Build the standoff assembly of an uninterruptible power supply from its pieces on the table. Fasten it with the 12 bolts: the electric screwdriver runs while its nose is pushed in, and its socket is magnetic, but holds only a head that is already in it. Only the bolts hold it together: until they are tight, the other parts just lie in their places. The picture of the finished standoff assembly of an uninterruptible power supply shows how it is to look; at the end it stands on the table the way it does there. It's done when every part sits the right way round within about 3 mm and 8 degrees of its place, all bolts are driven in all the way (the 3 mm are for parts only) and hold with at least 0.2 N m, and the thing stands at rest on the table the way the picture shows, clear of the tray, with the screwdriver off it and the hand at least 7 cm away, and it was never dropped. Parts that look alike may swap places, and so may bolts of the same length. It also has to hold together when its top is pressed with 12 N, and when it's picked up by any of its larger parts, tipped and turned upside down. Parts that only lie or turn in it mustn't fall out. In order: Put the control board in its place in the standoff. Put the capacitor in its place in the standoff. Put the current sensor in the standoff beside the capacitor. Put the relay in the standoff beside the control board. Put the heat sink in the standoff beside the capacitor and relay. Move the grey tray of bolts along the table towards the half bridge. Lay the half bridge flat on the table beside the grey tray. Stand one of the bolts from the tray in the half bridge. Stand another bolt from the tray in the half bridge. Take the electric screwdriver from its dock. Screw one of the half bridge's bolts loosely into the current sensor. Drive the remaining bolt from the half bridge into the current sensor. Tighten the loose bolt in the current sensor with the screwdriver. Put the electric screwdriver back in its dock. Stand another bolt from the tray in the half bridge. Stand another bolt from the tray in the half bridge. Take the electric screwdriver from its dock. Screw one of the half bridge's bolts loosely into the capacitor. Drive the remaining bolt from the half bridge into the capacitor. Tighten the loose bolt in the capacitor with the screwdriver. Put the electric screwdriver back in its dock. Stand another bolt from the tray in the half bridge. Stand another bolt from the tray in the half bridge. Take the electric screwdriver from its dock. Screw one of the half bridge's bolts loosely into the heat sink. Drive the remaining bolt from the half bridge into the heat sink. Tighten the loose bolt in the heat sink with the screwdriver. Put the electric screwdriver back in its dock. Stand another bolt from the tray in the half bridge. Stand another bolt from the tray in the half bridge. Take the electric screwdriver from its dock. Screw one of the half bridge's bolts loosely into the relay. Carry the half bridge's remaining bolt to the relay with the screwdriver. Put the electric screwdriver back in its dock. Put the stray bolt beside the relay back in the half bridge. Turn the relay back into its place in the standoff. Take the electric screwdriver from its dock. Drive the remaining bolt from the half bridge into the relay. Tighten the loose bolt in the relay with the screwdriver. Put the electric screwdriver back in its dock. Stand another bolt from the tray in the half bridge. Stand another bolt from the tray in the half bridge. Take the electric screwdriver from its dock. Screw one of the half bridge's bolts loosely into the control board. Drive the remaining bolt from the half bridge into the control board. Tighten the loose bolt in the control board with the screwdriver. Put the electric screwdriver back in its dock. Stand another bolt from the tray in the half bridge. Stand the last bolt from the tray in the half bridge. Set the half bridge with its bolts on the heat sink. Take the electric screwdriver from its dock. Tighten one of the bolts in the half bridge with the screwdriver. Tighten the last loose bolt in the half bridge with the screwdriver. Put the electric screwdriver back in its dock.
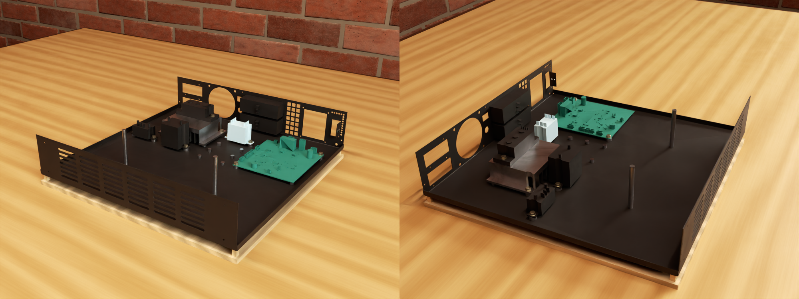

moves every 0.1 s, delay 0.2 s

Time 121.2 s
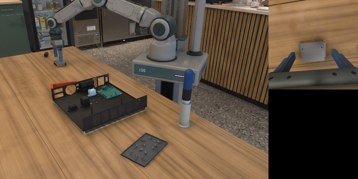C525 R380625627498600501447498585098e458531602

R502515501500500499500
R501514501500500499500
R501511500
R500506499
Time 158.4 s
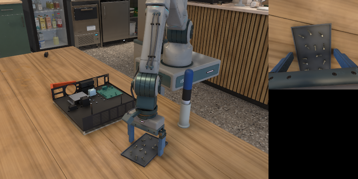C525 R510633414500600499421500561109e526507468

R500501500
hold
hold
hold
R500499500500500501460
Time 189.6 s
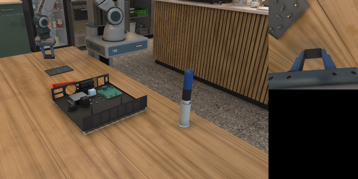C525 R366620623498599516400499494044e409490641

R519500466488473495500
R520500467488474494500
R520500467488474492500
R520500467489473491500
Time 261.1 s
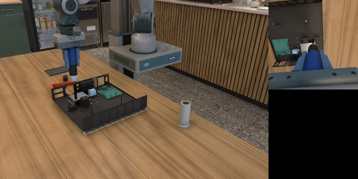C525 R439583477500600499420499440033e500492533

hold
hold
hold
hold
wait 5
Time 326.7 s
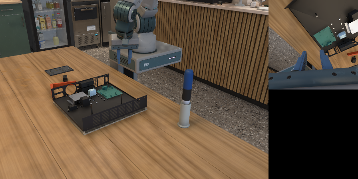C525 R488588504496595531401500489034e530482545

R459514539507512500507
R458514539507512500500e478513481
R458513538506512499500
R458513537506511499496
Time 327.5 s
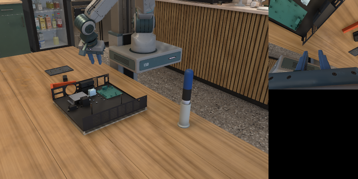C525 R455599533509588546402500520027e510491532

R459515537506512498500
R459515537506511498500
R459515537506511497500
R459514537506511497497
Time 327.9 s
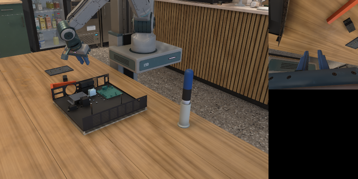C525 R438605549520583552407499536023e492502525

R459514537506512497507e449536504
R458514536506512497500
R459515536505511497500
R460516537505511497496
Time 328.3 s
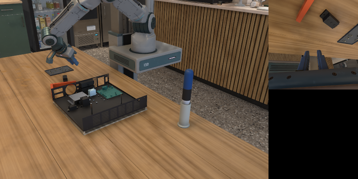C525 R421611564532577555414500551020e471516526

R461515537505512496500
R461514536505512496500
R459513536505511496500e454547540
R460513535504511496500
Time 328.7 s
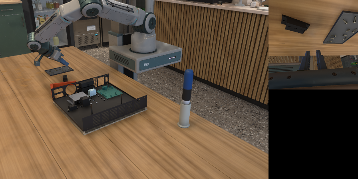C525 R403618581547570554425499566016e450532534

R466516530503509496500
R475517522502507497503
R487517511
R496513503501501500495
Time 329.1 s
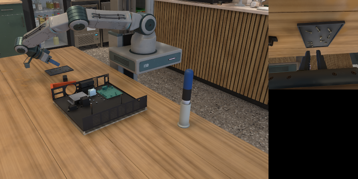C525 R388622593558564550435499576016e432551552

R500507499
hold
hold
hold
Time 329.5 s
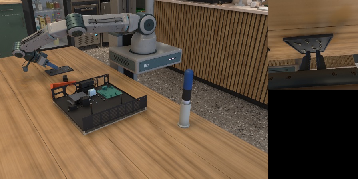C525 R383629597562562549439499579014e428558559

hold
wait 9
R500500500500500500503
R500502500
R500504500500500500493
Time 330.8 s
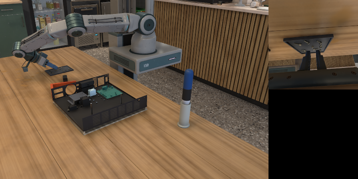C525 R383629597561562549438499579014e428558559

R500506501500499500500
R500507501
R501507500
R500505500
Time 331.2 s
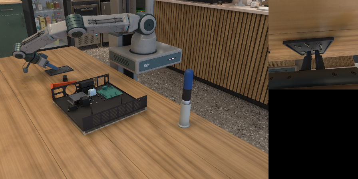C525 R383630597561562549438499579010e428559559

R500503500
hold
hold
hold
hold
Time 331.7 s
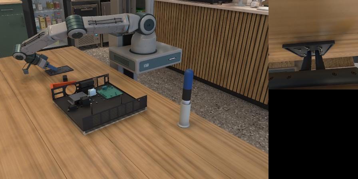C525 R383632597561562549438499578010e428561559

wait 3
R500501500
R501500500
R501499500
hold
hold
R500500500500500500490
hold
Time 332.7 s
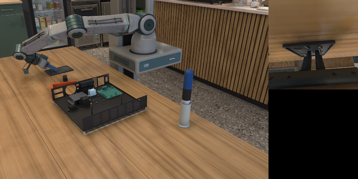C525 R384632597561562549438499578010e428560559

hold
hold
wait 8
R500497500
R500491500
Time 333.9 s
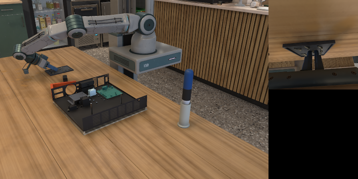C525 R384632597561562549438499578006e428560559

R500486499498498502500
R502485497495494505500
R504488494491490509500
R506494490487485513500
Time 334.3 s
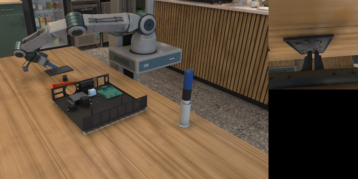C525 R384628597559564549436500577006e429557558

R507499488483481515500
R507501486481479515500
R507501486480480514500
R508500486479480512500
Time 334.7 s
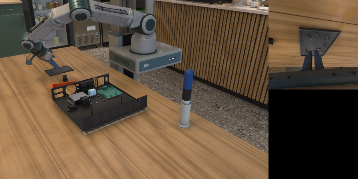C525 R386626593535582545421501561006e438537548

R509499486478480510500
R510498485477480509500e513453531
R510498484477480507500
R511498483476480505500
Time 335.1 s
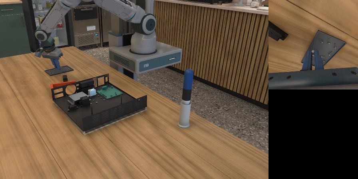C525 R389626587511596525407501536006e447515551

R512498484476480503500
R513497484475480502500
R514496483475479500500
R515496483475479498500
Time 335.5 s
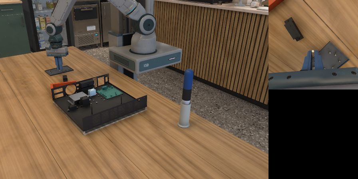C525 R394626581501600494400502508006e449500570

R515497484476480496500
R514501487479483495500
R510506491485488496500
R505510495492494497500
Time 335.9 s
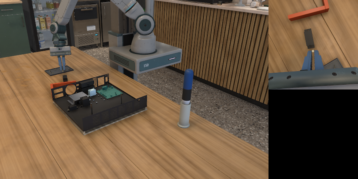C525 R400625574510592463402502478006e446498591

R503510498497498499500
R501506500
hold
hold
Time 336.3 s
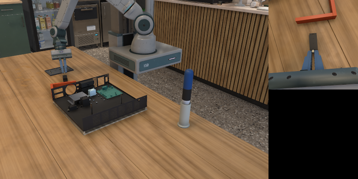C525 R402628572516588455405503470006e442502597

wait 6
R500501500500499499500
R500505500501498497500
R499508500502497494500
R500509500502498494500
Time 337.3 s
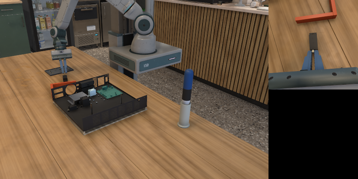C525 R402628572516588455405502470006e441503597

R500507500502498496500
R500505500
hold
R500502500
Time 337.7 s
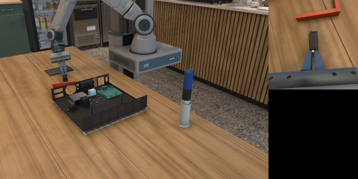C525 R402631572524587458406510467006e438507595

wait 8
R500501500
R500499500
R500498500
R500498500
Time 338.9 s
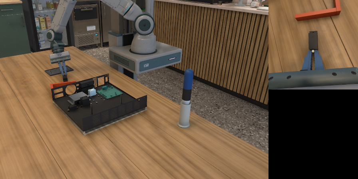C525 R402632572525587458406511466006e438508594

hold
R499500500
R499501500
R500502500
R500503500
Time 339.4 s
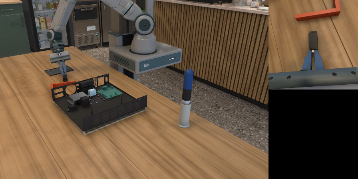C525 R402631572525588459406511466006e438507594

hold
hold
hold
hold
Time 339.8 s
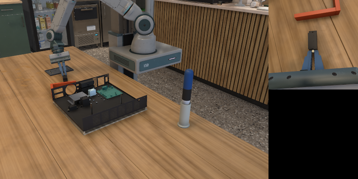C525 R402632572525587458406511466006e437508594

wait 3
R500501500
R500502500
R500503500
R500502500
R500501500
R500501500
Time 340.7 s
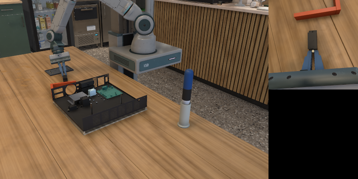C525 R402633572525588459406511466006e437509594

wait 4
R500501500500500500515
R500501500500500500506
hold
hold
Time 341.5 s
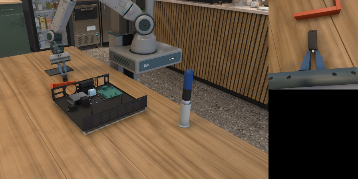C525 R402633572525587458406511466012e437509595

R500497500
R499492502
R498487506502500501500
R496484510506499503500
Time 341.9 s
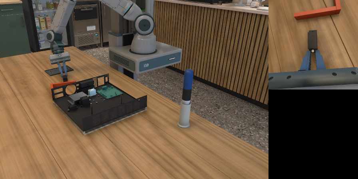C525 R402633572525587458406511466012e437509595

R494487514513497505500
R493494518520495508500
R492500520525493511500
R491501521527493513500
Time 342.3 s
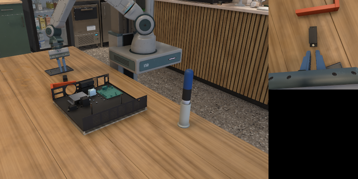C525 R400627577521593470407510465012e441504592

R490500521527493514500
R490499521526492515500
R489498521526492515500
R489497521526492516500
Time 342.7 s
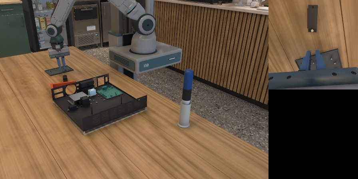C525 R396627585505600506409507459012e447500575

R489496520525491517504
R489495520525491517500
R489495520525491518497
R488495519524491518500
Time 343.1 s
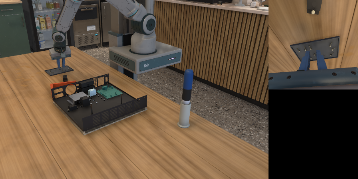C525 R392626593480590538413502450016e455504553

R490497516521491517500
R492503512516493513500
R495508507510496508500
R497511504505498504500
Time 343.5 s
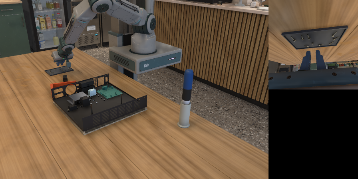C525 R388625600456568559420499441013e464524526

R499509502
hold
hold
hold
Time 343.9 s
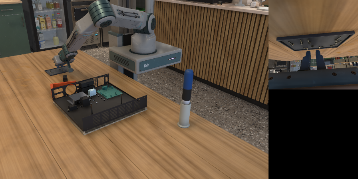C525 R387628601451562561421499438013e467538518

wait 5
R500500500500500500503
R500502500
R500503500500501500495
R500505501
R500507501500501500500
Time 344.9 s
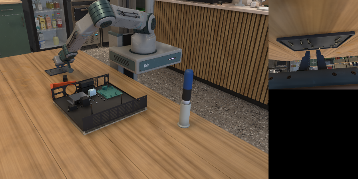C525 R387629601451562561421499438016e467539518

R500507501500501500500
R500506500
R500504500
hold
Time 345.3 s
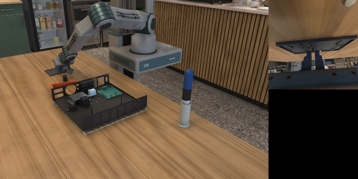C525 R387631602452562562420499440009e466541518

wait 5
R500501500
R500502500
hold
hold
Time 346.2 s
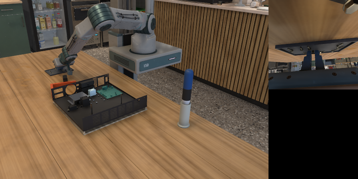C525 R387632602452562562420499440009e466542518

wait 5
R500501500
R500499500
hold
hold
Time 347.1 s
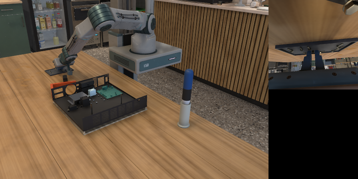C525 R387632602452562563420499440009e466543517

R500500500500500500491
hold
hold
hold
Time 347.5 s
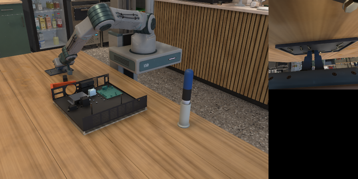C525 R387632602452562562420499440007e466542518

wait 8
R500498500
R500493500
R501487499499502500500
R503482497497507498500
R505481495495513497500e500473509
R507485492493521496500
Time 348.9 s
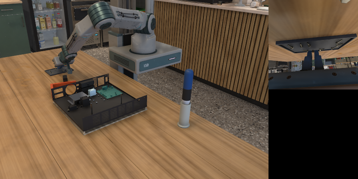C525 R387629602453562563420499441006e467539518

R510490489491526495500
R510491487489529496500
R510491487488529497500
R511492485488529498500
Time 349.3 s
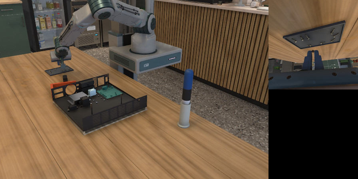C525 R390623598473570566407499463006e466530522

R511493484488529499500
R510495484488529501500
R509497484489529502500
R508500483489529503500e490497512
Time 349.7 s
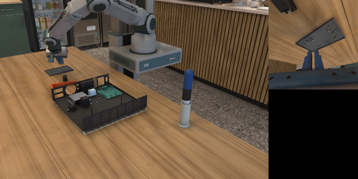C525 R394620593501581559400498503006e461523529

R507500483489529504500
R506500484489529505500
R506501484490529506500
R506502484491529507500
